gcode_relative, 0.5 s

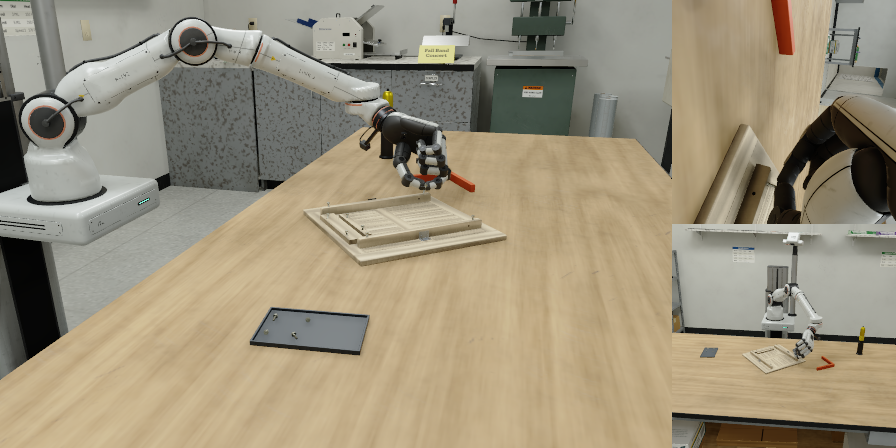R 866 200 804, 24 -76 -60, 94 33 -4, 0, tips 24 59 154, 27 75 156, 9 62 99, -14 58 88, -30 57 80. Base. Camera 1032 -1024 1167, -28 90 -34, 96 29 -1

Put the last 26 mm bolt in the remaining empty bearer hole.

G91 G1 X0.0 Y0.0 Z0.0 A0.0 B0.0 C0.0 S0.3
M100 (thumb) -0.2 -1.1 1.4
